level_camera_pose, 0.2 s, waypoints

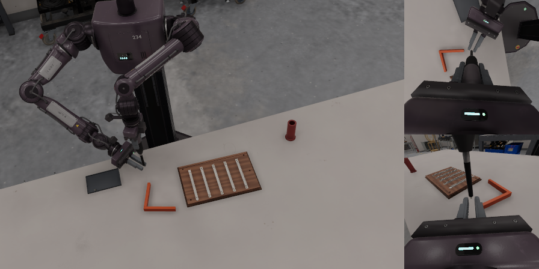R -362 1485 1156, 84 28 -46, -48 0 -88, 14. L -351 1327 1151, -1 100 0, 18 0 98, 31. Base. Camera 2324, -5 75 66, 100 7 0
R410871539584528454452500412014 L412832538499600500518500598031 B500500500

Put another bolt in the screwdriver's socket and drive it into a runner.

R408871540 L412831538499600500518500598000
